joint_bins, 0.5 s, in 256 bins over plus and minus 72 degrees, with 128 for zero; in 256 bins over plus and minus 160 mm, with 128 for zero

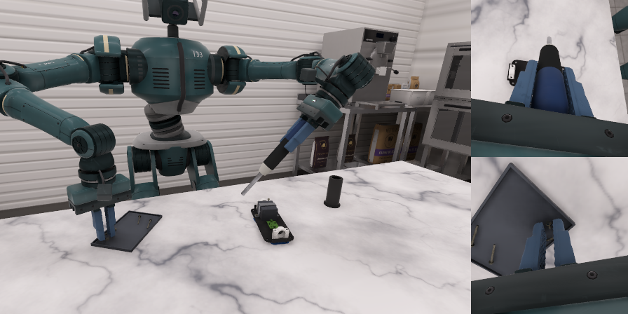R joints 78 49 -99 94 -99 73 25, 473 -254 23, 0 0 -100, 37 -93 0, 11. L joints 93 32 -94 57 -48 87 -84, 558 147 219, -22 -58 -78, -95 31 4, 31. Torso joints 358. Base. Camera 1051 -213 373, -86 40 -31, 41 91 4

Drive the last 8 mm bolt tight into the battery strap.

127 128 128 127 127 127 128 25 128 128 128 128 128 128 128 1 128 128 128 128
